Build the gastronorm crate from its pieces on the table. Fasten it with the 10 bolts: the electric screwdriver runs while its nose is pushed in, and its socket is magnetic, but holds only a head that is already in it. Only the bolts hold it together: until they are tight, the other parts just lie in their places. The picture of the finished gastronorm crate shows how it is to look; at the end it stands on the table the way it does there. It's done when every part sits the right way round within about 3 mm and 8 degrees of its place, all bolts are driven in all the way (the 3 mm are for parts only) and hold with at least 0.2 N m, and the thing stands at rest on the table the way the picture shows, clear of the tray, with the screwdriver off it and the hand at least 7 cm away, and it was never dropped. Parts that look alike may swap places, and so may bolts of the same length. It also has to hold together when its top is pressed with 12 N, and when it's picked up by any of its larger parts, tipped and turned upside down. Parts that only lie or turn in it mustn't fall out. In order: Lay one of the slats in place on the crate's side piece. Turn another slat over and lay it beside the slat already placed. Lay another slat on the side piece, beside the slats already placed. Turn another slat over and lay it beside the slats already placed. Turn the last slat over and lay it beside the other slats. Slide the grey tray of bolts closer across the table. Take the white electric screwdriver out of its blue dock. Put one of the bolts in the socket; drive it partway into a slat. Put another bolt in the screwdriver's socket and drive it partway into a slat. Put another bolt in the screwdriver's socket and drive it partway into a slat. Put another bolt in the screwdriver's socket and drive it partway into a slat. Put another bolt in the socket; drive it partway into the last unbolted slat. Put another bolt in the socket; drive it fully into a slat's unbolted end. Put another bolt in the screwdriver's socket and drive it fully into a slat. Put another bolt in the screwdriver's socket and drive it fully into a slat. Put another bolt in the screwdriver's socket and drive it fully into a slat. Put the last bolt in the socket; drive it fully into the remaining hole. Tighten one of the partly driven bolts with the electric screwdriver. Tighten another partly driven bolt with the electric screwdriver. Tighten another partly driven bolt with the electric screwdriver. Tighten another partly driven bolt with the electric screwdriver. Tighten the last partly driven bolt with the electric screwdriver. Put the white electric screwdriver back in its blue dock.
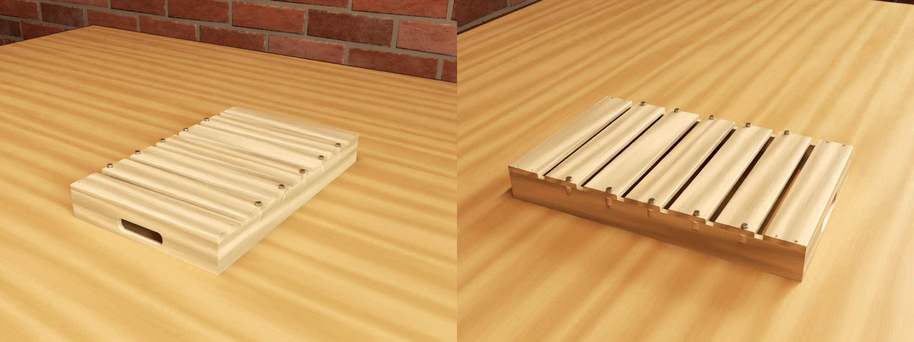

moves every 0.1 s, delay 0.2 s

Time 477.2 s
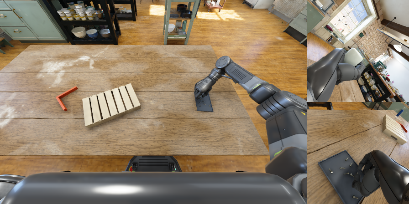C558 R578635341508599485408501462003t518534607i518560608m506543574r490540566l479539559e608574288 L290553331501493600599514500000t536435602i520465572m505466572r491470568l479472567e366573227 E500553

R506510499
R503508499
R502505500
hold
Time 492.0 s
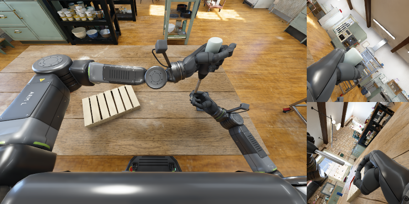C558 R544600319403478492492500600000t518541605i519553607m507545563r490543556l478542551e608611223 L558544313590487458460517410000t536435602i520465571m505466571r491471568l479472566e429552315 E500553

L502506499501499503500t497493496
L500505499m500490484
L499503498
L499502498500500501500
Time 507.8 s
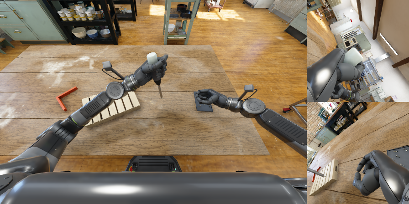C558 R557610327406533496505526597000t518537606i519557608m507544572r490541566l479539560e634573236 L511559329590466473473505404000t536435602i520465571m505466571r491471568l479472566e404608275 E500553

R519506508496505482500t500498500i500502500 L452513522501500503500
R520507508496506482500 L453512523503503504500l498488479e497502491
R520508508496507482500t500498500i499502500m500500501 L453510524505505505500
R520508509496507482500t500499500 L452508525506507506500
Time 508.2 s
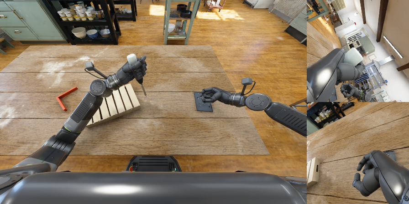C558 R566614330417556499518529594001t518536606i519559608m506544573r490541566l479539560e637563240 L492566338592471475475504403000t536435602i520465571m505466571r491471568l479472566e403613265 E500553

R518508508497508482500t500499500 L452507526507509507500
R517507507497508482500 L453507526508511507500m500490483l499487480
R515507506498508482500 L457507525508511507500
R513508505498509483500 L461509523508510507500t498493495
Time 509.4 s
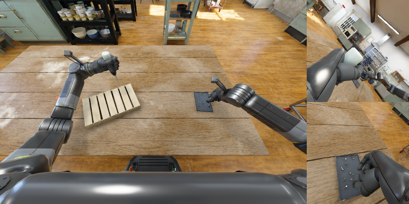C558 R583629337476596512566507575003t517534606i518560608m506544574r490541566l479539560e629582251 L459581355586492450451515414000t536434601i520465571m505466571r492471566l479472566e404602282 E500553

R501512499500504493500 L500499499t498494496
R500509499
R500505498e500500502
R500501499 Lt498494497e497498500
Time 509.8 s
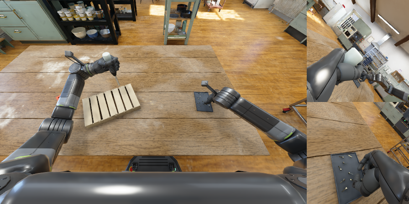C558 R584634337487598512571500571003t517534606i518560608m506544574r490541566l479539560e626588254 L459581355586492450451515414000t536434601i520465572m505466571r491471567l479472566e404602282 E500553

R500499499500500500500
hold
Lr499486485
hold
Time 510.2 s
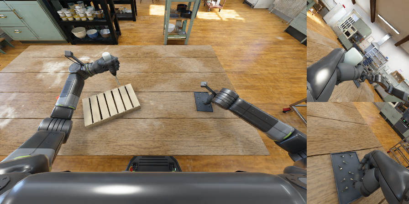C558 R584634337487598512571500571003t517534606i518560608m506544574r490541566l479539560e626587254 L459581355586492450451515414000t536435602i520465572m505466571r491471567l479472566e403601282 E500553

Lr498486486
hold
hold
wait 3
L500499499
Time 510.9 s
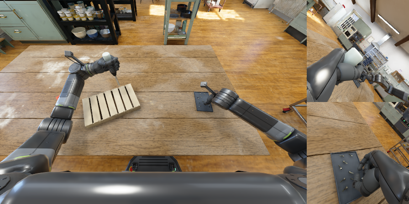C558 R584634337487598512571500571003t517534606i518560608m506544574r490541566l479539560e626587254 L459581355586492450451515414000t536435602i520464572m505466571r491471567l479472566e403602282 E500553

L499500499
L499502499
L499503499
L500503498r499486486
L500502498
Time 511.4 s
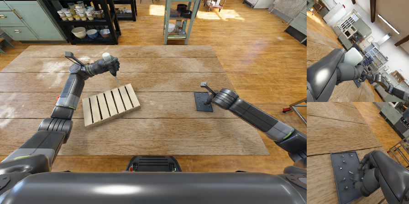C558 R584634337487598512571500571003t517534606i518560608m506544574r490541566l479539560e626587254 L459582355586492450451515414000t536435602i520464572m505466571r491471567l479472566e404602282 E500553

L500501499
L500500499i502491482m501490483
L500500499l499487481
L500500499
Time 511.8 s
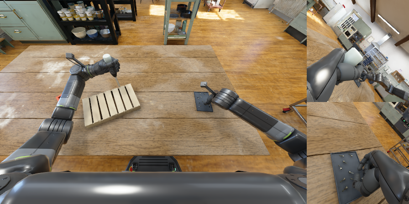C558 R584634337487598512571500571003t517534606i518560608m506544574r490541566l479539560e626587254 L459583355586492450451515414000t536435602i520464572m506466571r491471567l479472566e404602282 E500553

hold
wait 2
Lm500490483
hold
L500499499
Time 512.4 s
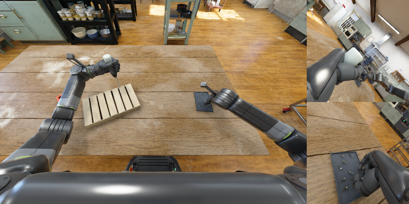C558 R584634337487598512571500571003t517534606i518560608m506544574r490541566l479539560e626587254 L459584355586492450451515414000t536435602i520465572m506466571r492471567l479472567e404602282 E500553

L500500499
Lt497493495r498486486
L500500499
L500501499m499490483
L501501499
L500500500
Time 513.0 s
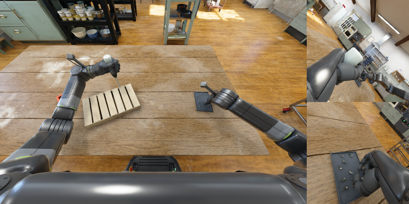C558 R584634337487598512571500571003t517534606i518560608m506544574r490541566l479539560e626587254 L459584355586492450451515414000t536434601i520465572m506466571r491471568l479472567e404602282 E500553

L499499500l498488480
L499499498t498494497
L500499497
L501499497r498486485
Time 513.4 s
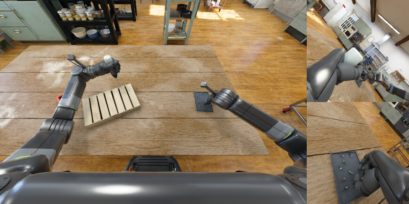C558 R584634337487598512571500571003t517534606i518560608m506544574r490541566l479539560e626587254 L459585355586492450451515414000t536434601i520465572m505466571r491471568l479472566e404602282 E500553

hold
L501499499
L500499500m500490483
L499499500l499487480
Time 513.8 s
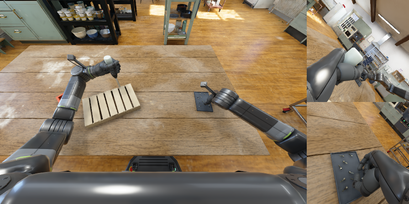C558 R584634337487598512571500571003t517534606i518560608m506544574r490541566l479539560e626587254 L459585355586493450451515414000t536435602i520465572m505466571r491471567l478472566e404603281 E500553

L498500499
hold
L500500499
hold
hold
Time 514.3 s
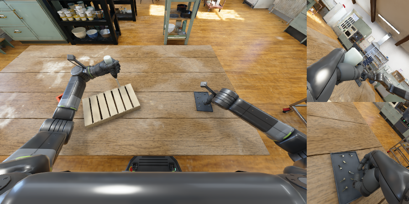C558 R584634337487598512571500571003t517534606i518560608m506544574r490541566l479539560e626587254 L459585355586493450451515414000t536435602i520465572m505466571r491471567l479472566e404603282 E500553

hold
hold
hold
Lm501490483
hold
hold
hold
hold
Lr499486486
Lm500490483
Ll499488480
Lt498493495
hold
Lm499490483
hold
hold
hold
hold
Lt498494497
Lr498486485
hold
Lt497494496
hold
hold
Lm500490483l499488479
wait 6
Lt498494497
hold
hold
hold
hold
L500500499
L501501498l500487480
L501502498r498486486
L501503499
hold
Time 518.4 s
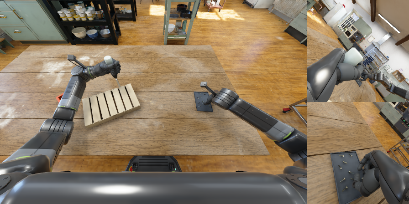C558 R584634337487598512571500571003t517534606i518560608m506544574r490541566l479539560e626587254 L459586355586494450451515414000t536435602i520465572m505466571r491471567l479472566e404603281 E500553

hold
L500502499l499488480
hold
hold
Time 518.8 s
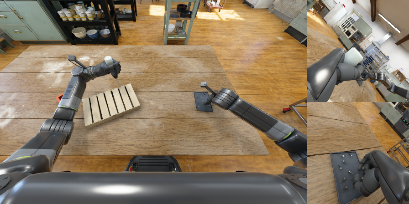C558 R584634337487598512571500571003t517534606i518560608m506544574r490541566l479539560e626587255 L460586355586494450451515414000t536435602i520465572m505466571r491471567l479472566e404603282 E500553

Ll499488480
Lt498494496
hold
hold
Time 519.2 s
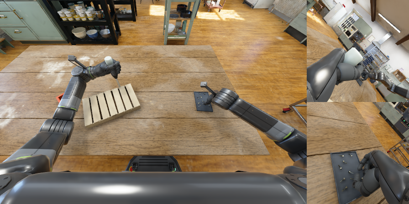C558 R584634337487598512571500571003t517534606i518560608m506544574r490541566l479539560e626587255 L460586355586494450451515414000t536435602i520465572m505466571r491471567l479472566e404603282 E500553

hold
Lm501490483
Ll498488480
hold
